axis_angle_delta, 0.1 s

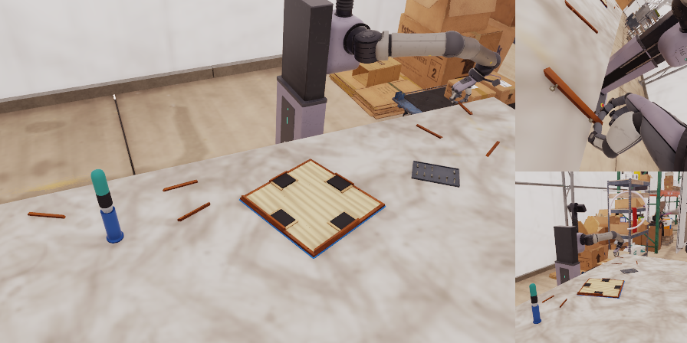R 498 -244 -4, 6 -2 -100, -95 32 -6, 0, tips 15 30 90, 17 49 91, 5 38 53, -8 36 47. Base. Camera -863 -1484 914, 28 74 -61, 93 -36 0

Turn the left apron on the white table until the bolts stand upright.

position: 0.2 0.0 0.4; rotation: -0.31 -0.95 -0.07 11.1; gripper: 0.0; thumb: 0.1 0.8 -0.4; index: 0.0 -0.8 -0.5; middle: 0.0 0.0 0.0; ring: 0.0 -0.1 0.1
base: 0.0 0.0 0.0
